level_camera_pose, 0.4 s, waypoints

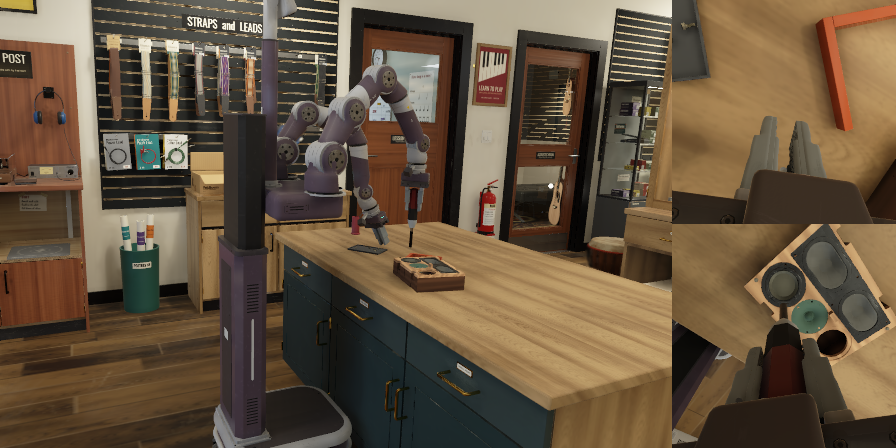R 283 296 1874, -1 100 0, 96 1 -27, 31. L 208 475 2109, 41 90 12, 65 -20 -73, 14. Base. Camera 554, 1 19 98, 100 -3 0
R571574719499600500596501473031 L552619777541590512565480427014 B500500500

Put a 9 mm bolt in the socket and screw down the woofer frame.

R572575707499600500592501462000 L547623796516598508593487467011
